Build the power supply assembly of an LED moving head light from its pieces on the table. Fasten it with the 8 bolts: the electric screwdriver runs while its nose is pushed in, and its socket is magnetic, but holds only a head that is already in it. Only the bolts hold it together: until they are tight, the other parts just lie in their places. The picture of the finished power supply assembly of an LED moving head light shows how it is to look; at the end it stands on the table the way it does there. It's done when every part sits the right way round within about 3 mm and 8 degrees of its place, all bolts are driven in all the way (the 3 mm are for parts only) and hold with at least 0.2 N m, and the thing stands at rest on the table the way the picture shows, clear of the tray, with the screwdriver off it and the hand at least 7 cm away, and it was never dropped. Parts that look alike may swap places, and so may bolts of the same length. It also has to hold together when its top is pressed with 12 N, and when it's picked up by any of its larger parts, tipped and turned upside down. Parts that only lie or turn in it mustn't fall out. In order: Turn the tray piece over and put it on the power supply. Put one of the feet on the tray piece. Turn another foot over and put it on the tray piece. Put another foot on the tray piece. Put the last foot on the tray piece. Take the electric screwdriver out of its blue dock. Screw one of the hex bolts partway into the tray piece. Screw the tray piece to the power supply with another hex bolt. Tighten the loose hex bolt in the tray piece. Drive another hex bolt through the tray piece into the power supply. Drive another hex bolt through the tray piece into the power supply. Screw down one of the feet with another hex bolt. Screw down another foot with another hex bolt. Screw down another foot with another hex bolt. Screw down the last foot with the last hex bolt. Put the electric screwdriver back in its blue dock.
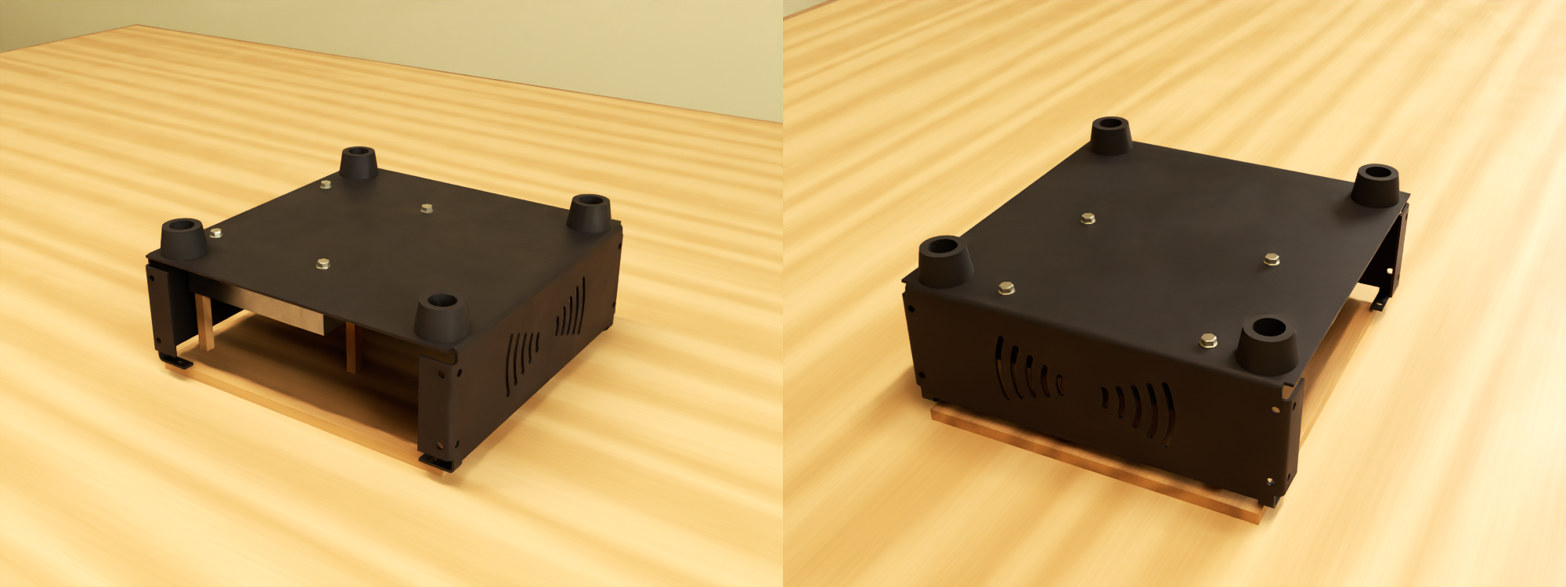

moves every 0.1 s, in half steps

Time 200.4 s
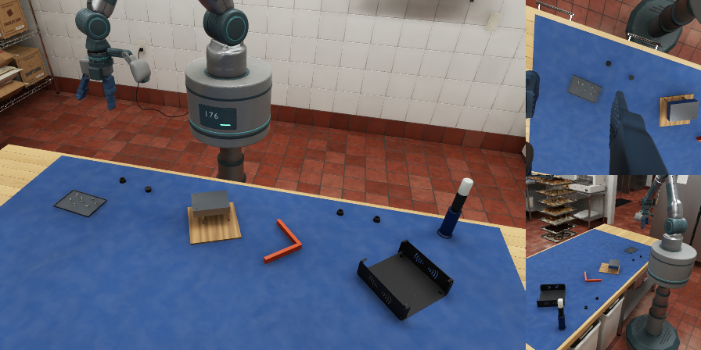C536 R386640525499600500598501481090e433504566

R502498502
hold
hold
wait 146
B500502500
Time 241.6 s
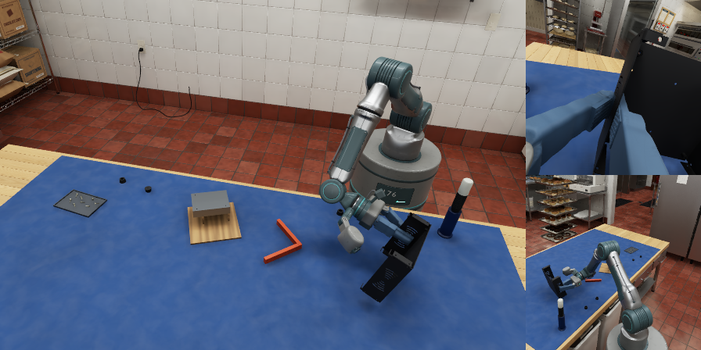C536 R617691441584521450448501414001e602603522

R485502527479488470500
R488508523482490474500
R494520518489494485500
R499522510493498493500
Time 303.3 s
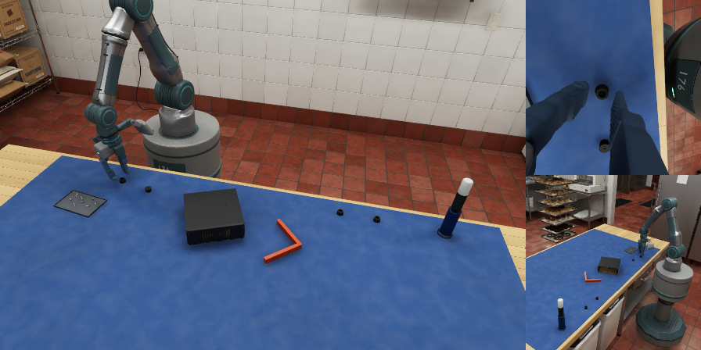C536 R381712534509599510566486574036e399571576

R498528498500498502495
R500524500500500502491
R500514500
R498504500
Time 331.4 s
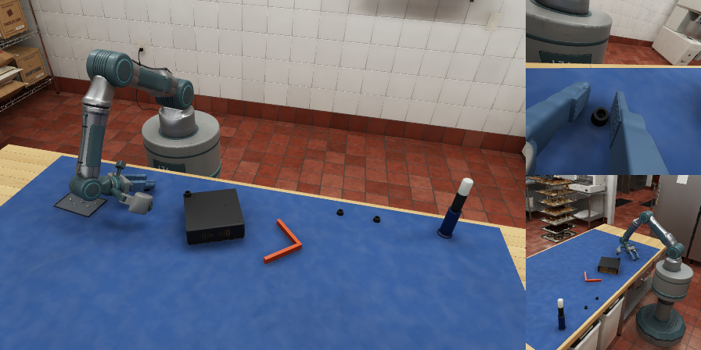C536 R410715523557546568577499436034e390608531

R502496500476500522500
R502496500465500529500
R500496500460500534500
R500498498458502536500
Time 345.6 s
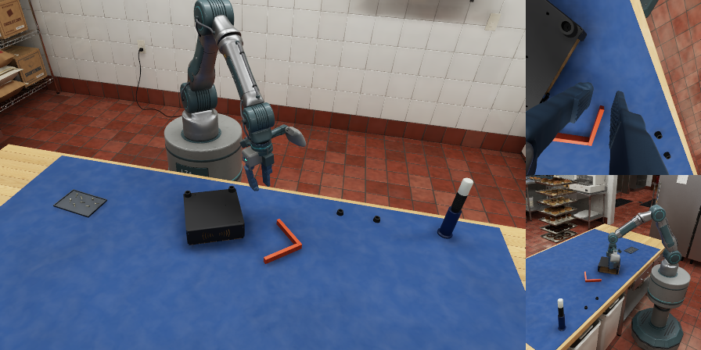C536 R513691498511599507583487555030e466575563

B500538500
B500524500
R496496502
hold
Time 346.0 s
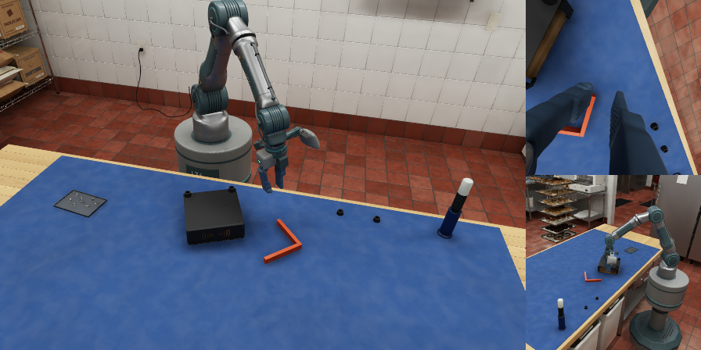C536 R523691496511599507583487555030e477575561

hold
hold
hold
hold
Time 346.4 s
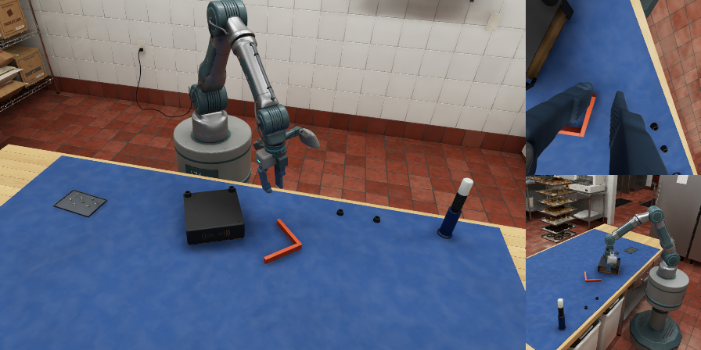C536 R523691496511599507583487555030e477575561

hold
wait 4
R502498502
R520504504
R542512504
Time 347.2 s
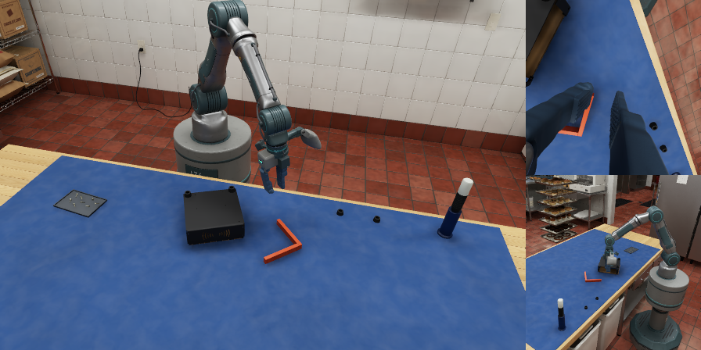C536 R526692496511599507583487555030e478576561

R568522507
R584528508
R591532511
R591532511500500498504
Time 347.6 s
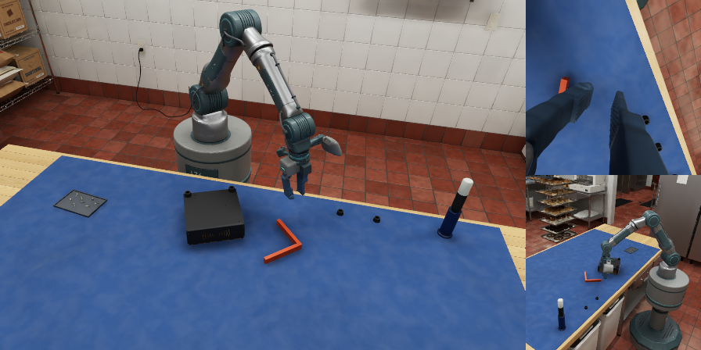C536 R545699498511599507583487555030e488582557

R592532509
R592530507
R594530507
R592532509
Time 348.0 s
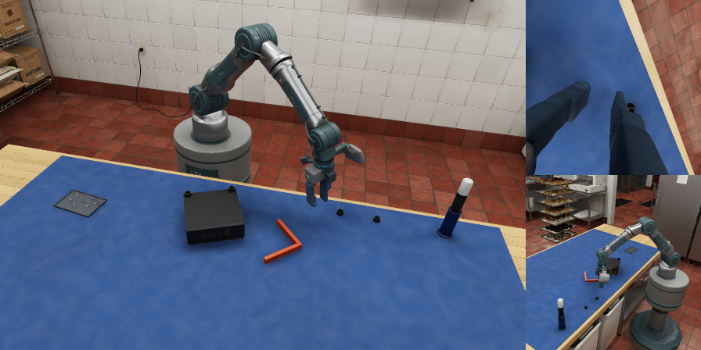C536 R565706499511599507583487554034e500591553

R590532509
R586528507498498498503
R568520503498498498503
R546512503498500498497
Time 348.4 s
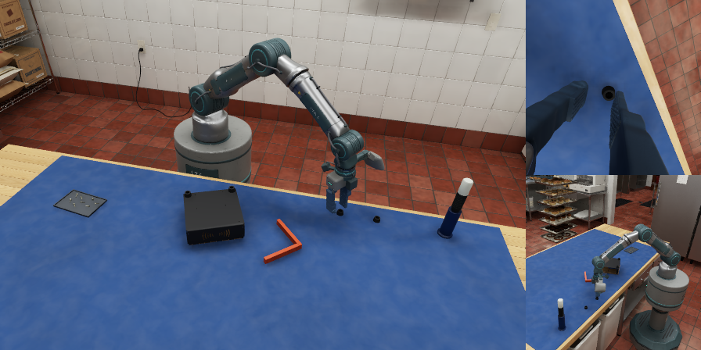C536 R581712499511599507582487555037e511601551

R522502502
hold
hold
R498498502500500498505
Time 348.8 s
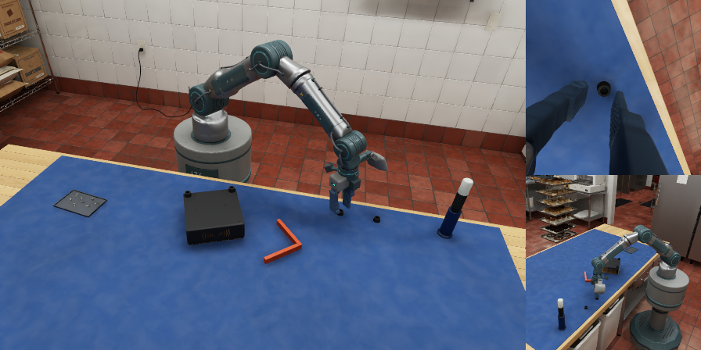C536 R583712499512599507582486555037e513603551

hold
hold
hold
hold
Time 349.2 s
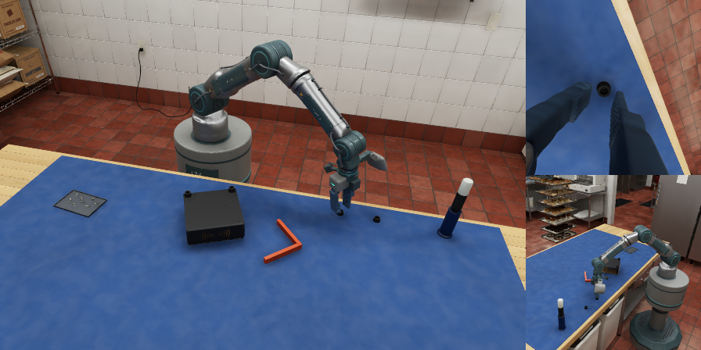C536 R583712499512599507582486555032e513603551

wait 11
R498500502500500500503
R495512506500500500503
R495524506500500500503
R495526506500500500503
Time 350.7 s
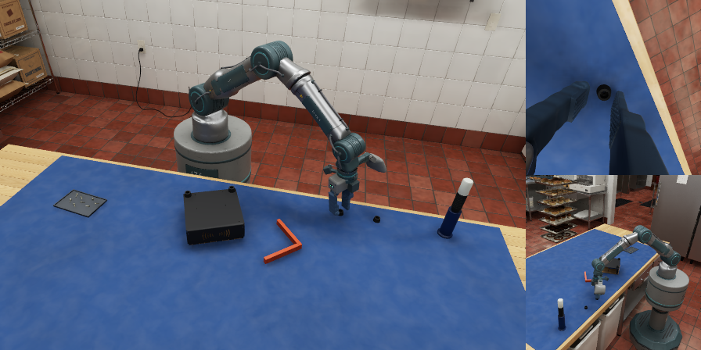C536 R583715500512599507582486555035e513604550

R496520504500500500492
R494508503
R494500501
hold
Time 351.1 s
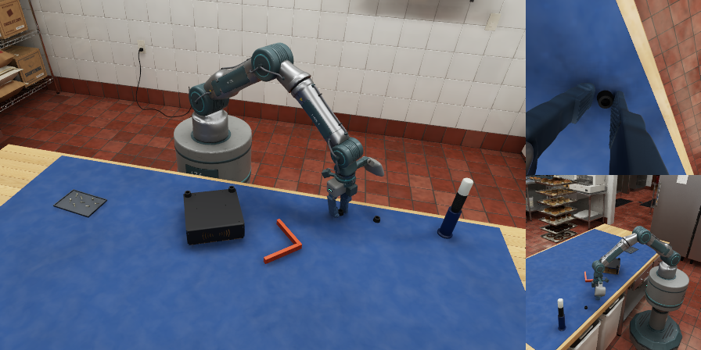C536 R582719500512599507582486555028e514605549

hold
R500498500498500500488
hold
hold
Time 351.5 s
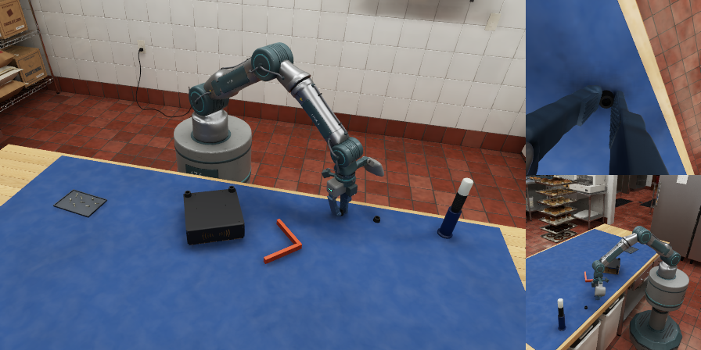C536 R582719500512599506582487555018e514605550

hold
R498498502500500500496
hold
hold
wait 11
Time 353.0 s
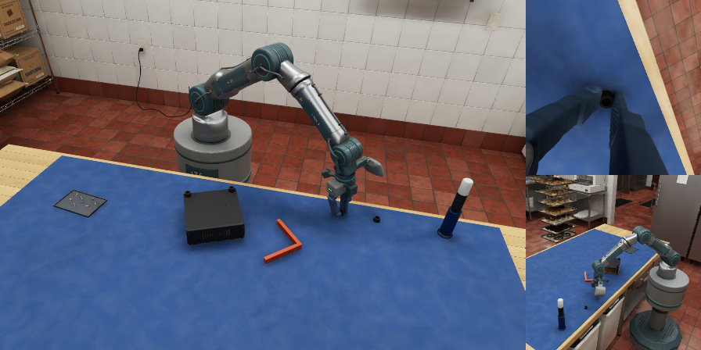C536 R582719500512599507582487555018e514605550

R498490502
R498468502
R498442500
R498418502
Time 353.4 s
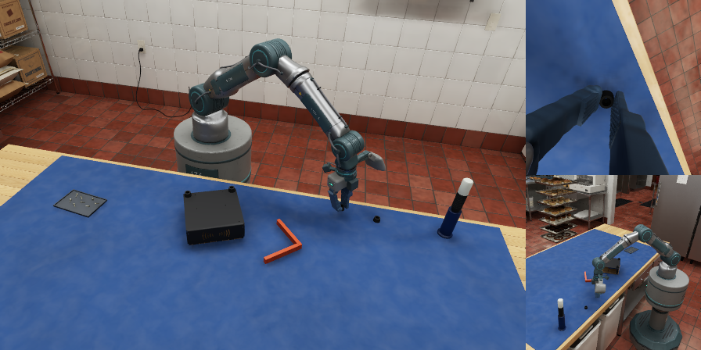C536 R582711500512599506582487555018e512602551

R494408501500502500500
R475412493502510500500
R452430481502518500500
R427458471500526500500
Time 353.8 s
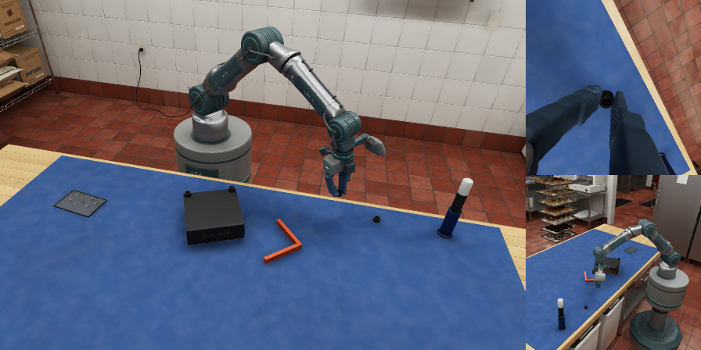C536 R576695498513599506586486549018e505593554

R413480463500530500500
R407492461500532500500
R407496461500532502500
R407496465500532502500
